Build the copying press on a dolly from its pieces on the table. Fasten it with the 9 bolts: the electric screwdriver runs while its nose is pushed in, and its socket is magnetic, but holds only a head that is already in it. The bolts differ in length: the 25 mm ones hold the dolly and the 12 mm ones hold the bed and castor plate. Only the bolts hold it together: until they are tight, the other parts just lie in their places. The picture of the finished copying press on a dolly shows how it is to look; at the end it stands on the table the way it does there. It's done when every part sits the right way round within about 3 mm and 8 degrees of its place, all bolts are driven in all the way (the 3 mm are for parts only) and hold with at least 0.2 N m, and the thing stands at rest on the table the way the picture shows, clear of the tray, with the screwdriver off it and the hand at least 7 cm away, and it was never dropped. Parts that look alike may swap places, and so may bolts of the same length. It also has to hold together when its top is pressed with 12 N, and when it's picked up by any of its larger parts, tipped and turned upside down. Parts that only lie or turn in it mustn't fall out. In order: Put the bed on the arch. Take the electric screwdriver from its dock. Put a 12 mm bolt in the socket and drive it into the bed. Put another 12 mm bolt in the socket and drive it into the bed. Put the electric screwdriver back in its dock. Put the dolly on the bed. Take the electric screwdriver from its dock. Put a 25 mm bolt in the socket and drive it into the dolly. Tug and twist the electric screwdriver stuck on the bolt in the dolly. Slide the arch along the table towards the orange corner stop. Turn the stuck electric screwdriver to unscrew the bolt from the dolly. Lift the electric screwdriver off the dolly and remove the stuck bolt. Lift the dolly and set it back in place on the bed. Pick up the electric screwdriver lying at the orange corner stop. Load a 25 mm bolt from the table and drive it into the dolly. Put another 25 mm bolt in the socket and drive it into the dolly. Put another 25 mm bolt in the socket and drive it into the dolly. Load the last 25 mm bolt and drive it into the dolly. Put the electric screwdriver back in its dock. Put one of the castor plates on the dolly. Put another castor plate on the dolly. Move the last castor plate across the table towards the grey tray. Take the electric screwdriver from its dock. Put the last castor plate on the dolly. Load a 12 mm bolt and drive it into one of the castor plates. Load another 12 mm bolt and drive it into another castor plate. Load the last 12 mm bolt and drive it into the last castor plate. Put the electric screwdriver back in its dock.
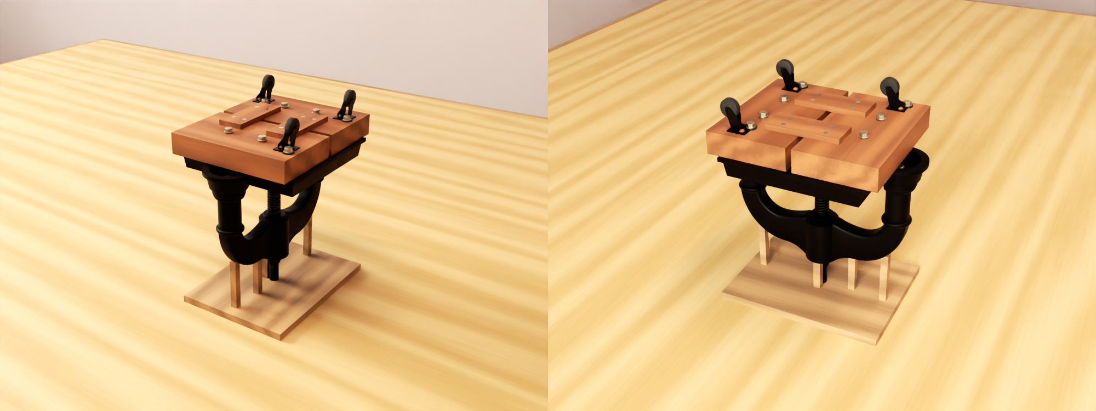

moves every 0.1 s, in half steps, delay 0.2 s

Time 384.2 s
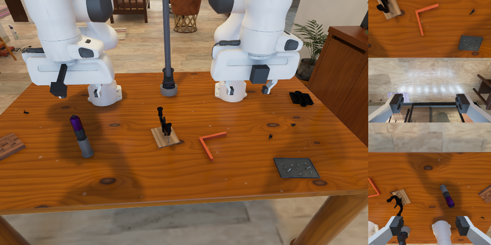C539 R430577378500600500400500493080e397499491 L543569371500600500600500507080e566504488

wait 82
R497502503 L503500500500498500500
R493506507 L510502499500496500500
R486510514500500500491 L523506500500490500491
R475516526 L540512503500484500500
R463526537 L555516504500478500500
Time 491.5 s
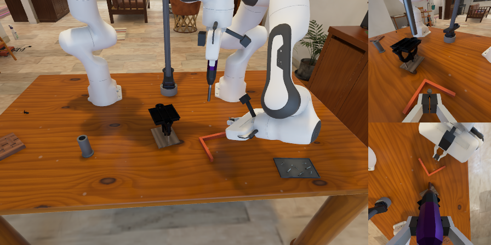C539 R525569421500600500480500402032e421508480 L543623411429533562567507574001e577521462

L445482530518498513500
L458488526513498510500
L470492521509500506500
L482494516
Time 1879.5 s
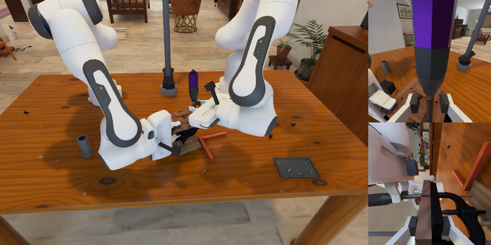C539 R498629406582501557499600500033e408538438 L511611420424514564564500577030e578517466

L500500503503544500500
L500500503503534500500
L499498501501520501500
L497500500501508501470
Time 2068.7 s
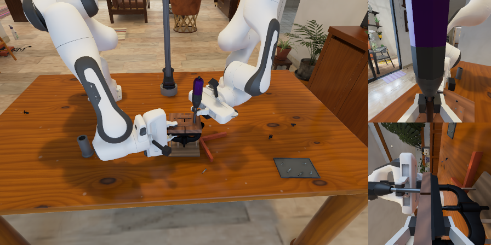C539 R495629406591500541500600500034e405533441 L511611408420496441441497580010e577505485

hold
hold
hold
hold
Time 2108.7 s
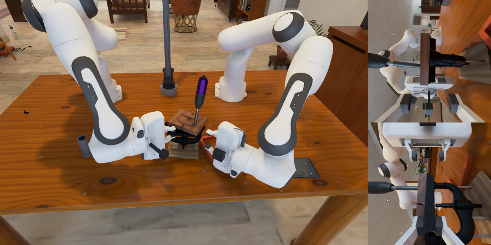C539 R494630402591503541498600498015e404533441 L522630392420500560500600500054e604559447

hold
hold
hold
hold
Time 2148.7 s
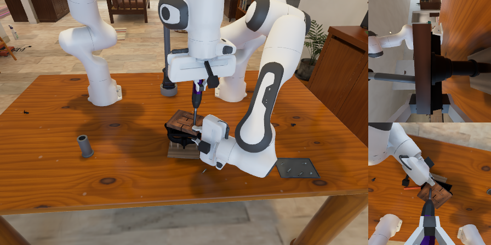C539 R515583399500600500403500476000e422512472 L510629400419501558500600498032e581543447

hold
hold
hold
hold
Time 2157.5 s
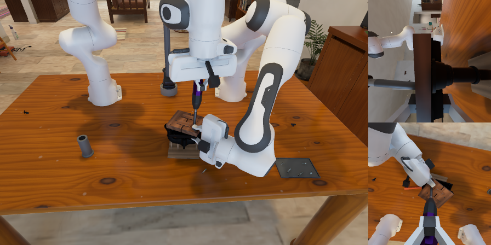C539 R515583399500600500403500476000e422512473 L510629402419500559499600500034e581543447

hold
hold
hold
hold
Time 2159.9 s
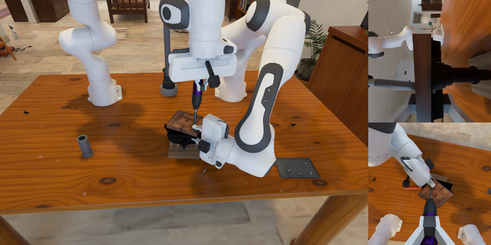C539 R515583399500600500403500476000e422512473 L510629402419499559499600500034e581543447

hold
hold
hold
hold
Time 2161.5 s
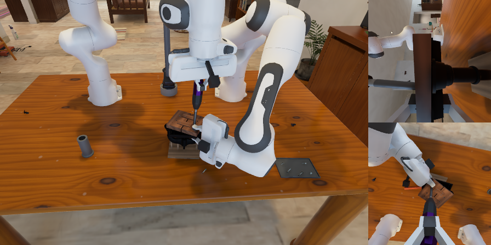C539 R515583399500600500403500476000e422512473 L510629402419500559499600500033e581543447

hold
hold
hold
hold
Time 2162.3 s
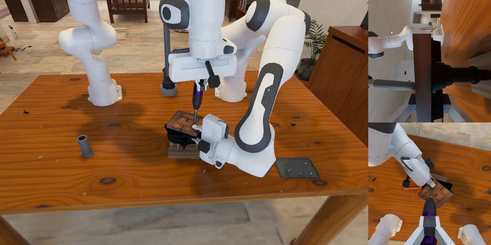C539 R515583399500600500403500476000e422512473 L510629402419499559499600500034e581543447

hold
hold
hold
hold
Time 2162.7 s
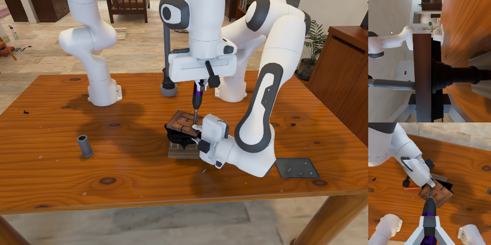C539 R515583399500600500403500476000e422512473 L510629402419499559499600500034e581543447

hold
hold
hold
hold
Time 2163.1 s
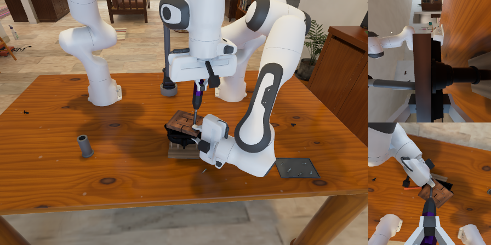C539 R515583399500600500403500476000e422512473 L510629402419499559499600500034e581543447

hold
hold
hold
hold
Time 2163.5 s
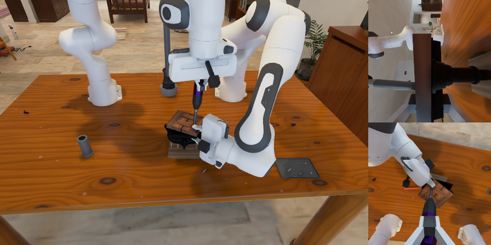C539 R515583399500600500403500476000e422512473 L510629402419499559499600500034e581543447

hold
hold
R503500503
R504502507
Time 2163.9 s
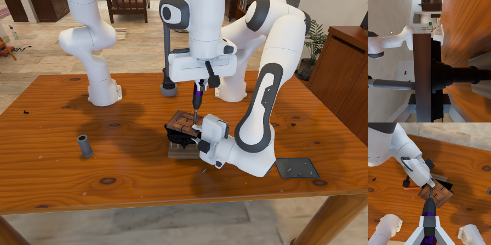C539 R515583399500600500403500476000e422512473 L510629402419499559499600500034e581543447

R509502508
R510500510
R511498511
R509500511
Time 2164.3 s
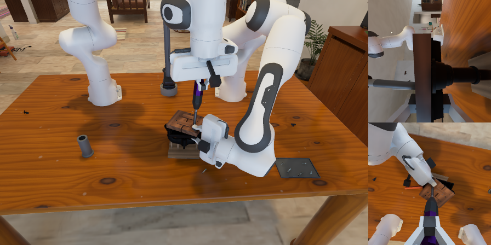C539 R517583400500600500403500476000e422512473 L510629402419499559499600500034e581543447

R507500513
R507500513
R507498516
R503500514
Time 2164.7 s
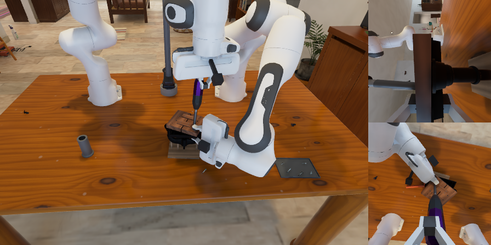C539 R519583403500600500403500476000e423512473 L510629402419499559499600500034e581543447

R501500513
R501502510
R501502507
hold
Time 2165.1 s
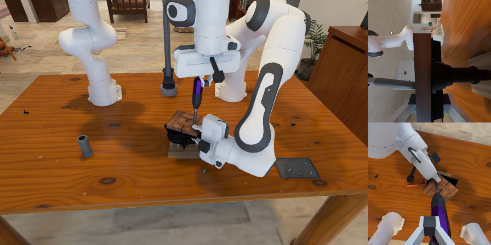C539 R519583406500600500403500476000e422511475 L510629402419500559499600500034e581543447

hold
hold
hold
hold
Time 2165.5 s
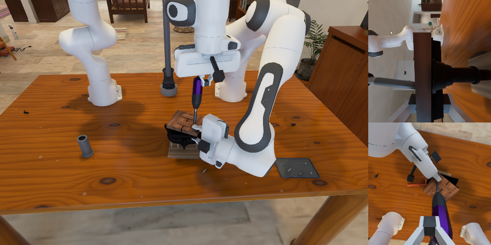C539 R519583406500600500403500476000e422511475 L510629402419500559500600500034e581543447

hold
hold
hold
hold
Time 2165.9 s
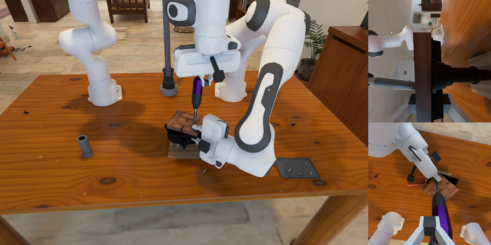C539 R519583406500600500403500476000e422511475 L510629402419500559500600500034e581543447

hold
hold
hold
hold
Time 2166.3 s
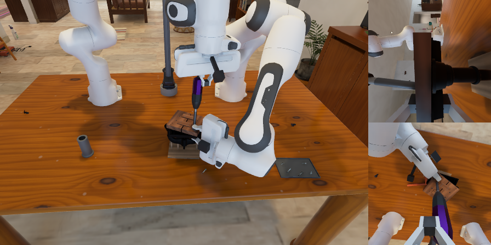C539 R519583406500600500403500476000e422511475 L510629402419500559499600500033e581543447

hold
hold
hold
hold
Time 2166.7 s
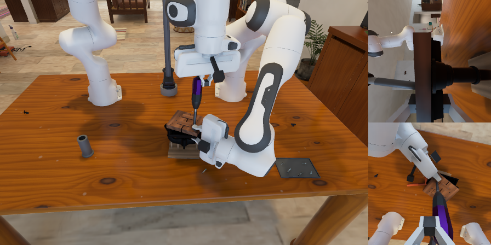C539 R519583406500600500403500476000e422511475 L510629402419500559499600500033e581543447

hold
hold
hold
hold
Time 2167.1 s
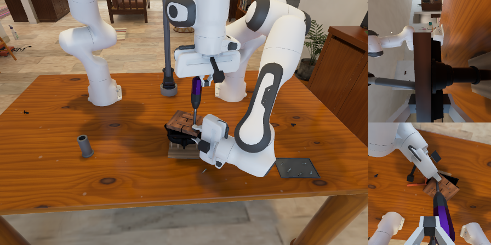C539 R519583406500600500403500476000e422511475 L510629402419500559499600500033e581543447

hold
hold
hold
hold
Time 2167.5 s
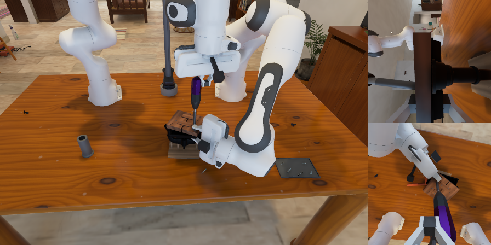C539 R519583406500600500403500476000e422511475 L510629402419500559499600500033e581543447

hold
hold
hold
hold
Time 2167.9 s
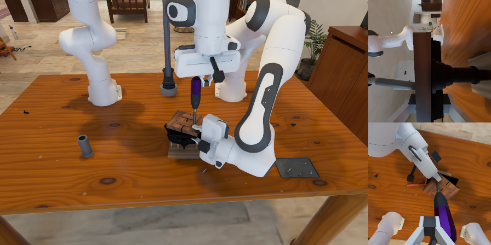C539 R519583406500600500403500476000e422511475 L510629402419499559499600500033e581543447

R500500503
R499500507
R499500510
R497500511
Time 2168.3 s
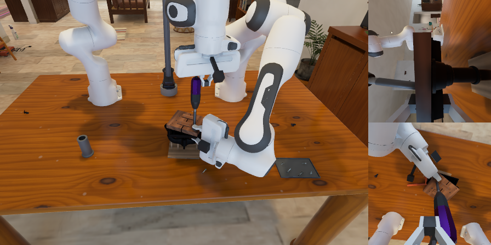C539 R519583407500600500403500476000e422511475 L510629402419500559499600500034e581543447

R494502514
R493502516
R493502516 L501504499
R492502514
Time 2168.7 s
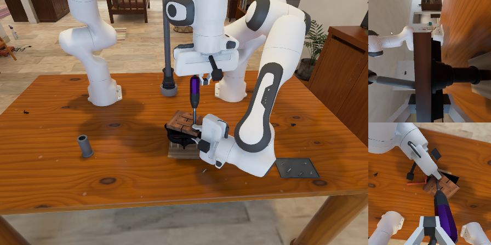C539 R518583409500600500403500476000e421509477 L510629402419500559499600500033e581543447

R492502514
R490500513
R489502511
R490504510
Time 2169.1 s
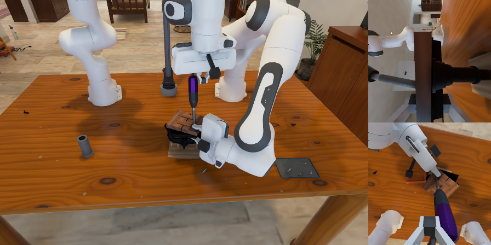C539 R517583411500600500403500476000e420508479 L510629402419500559499600499033e581543447

hold
hold
hold
hold
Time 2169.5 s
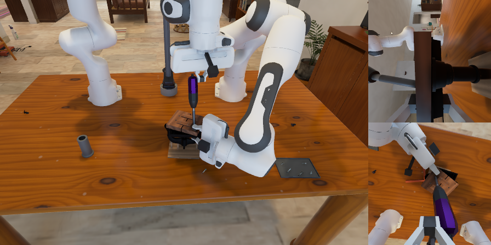C539 R516582412500600500403500476000e419507480 L510629402419500559499600499033e581543447

hold
hold
hold
R497506500
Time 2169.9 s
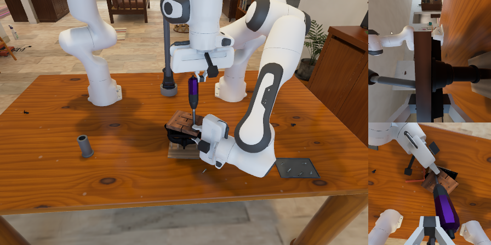C539 R516582412500600500403500476000e419507480 L510629401419500559499600500033e581543447

hold
hold
hold
hold
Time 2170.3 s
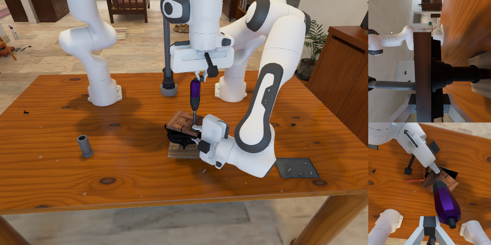C539 R516583413500600500403500476000e419507480 L510629401419499559499600500034e581543447

hold
hold
hold
hold
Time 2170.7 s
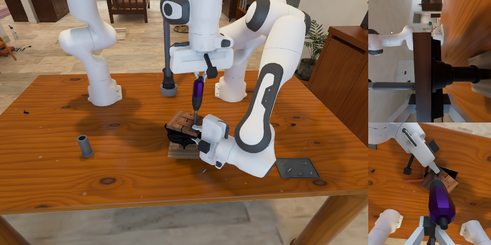C539 R516583413500600500403500476000e419507480 L510629401419500559499600500034e581543447

hold
hold
hold
hold
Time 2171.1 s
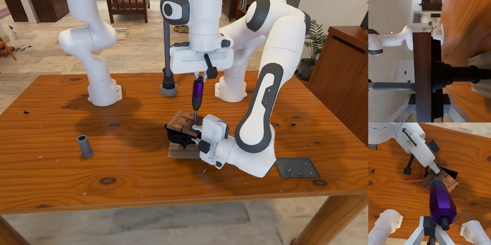C539 R516583413500600500403500476000e419507480 L510629401419499559499600500034e581543447

hold
hold
hold
hold
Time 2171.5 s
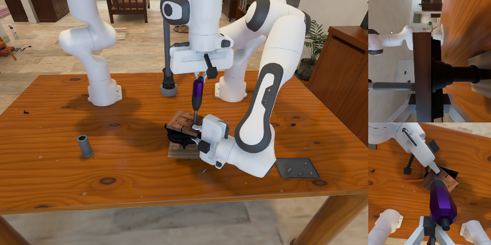C539 R516583413500600500403500476000e419507480 L510629401419499559499600500034e581543447

hold
hold
hold
hold
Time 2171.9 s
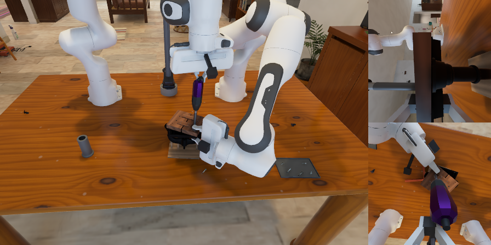C539 R516583413500600500403500476000e419507480 L510629401419500559499600500034e581543447

hold
hold
R496498499
R492498503
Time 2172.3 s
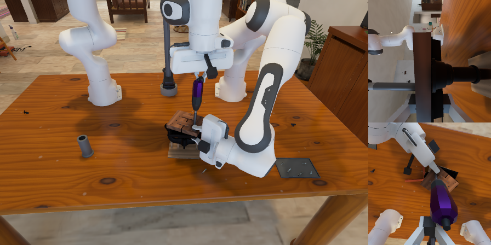C539 R516583413500600500403500476000e419507480 L510629401419499559499600500034e581543447

R489498503
R487498501
R484498499
R483498497
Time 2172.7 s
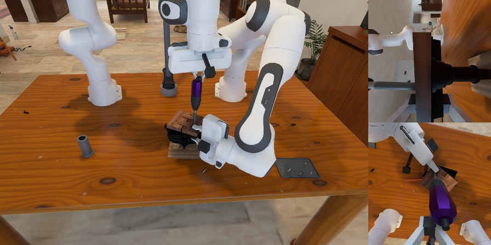C539 R514583414500600500403500476000e418506481 L510629401419500559499600500034e581543447

R483498497
R484498496
R484498493
R487500493
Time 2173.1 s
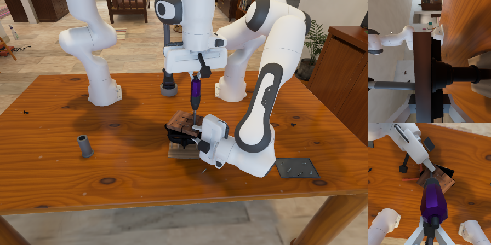C539 R511583414500600500403500476000e416505483 L510629401419500559499600500034e581543447

R491500494
R494498497
R497498497
hold
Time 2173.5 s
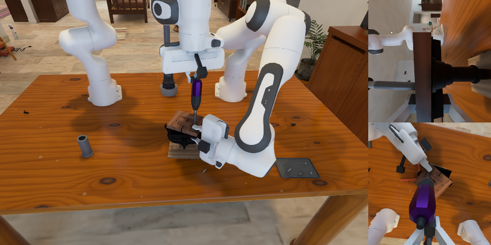C539 R508583413500600500403500476000e415504484 L510629401419500559499600500034e581543447

hold
hold
hold
hold
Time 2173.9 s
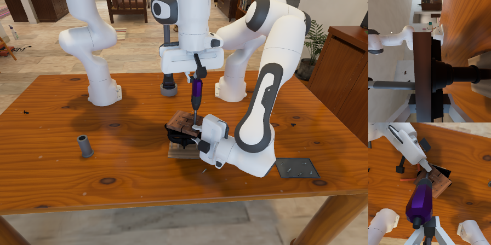C539 R508583413500600500403500476000e415504484 L510629401419500559499600500034e581543447

hold
hold
hold
hold
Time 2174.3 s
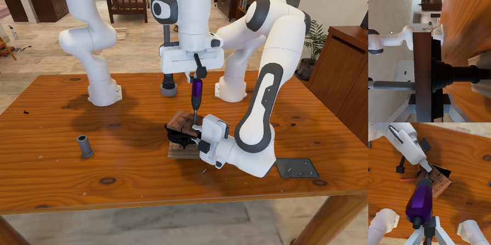C539 R508583413500600500403500476000e415504484 L510629401419500559499600500033e581543447

hold
hold
hold
hold
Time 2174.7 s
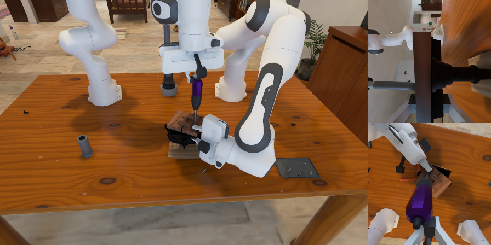C539 R508583413500600500403500476000e415504484 L510629401419500559499600500033e581543447

hold
hold
hold
hold
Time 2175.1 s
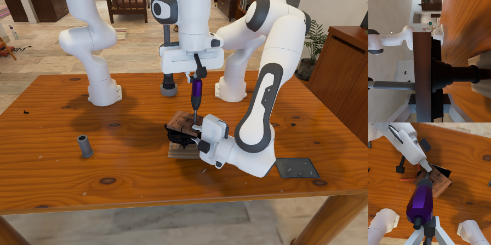C539 R508583413500600500403500476000e415504484 L510629401419500559499600500033e581543447

hold
hold
hold
hold
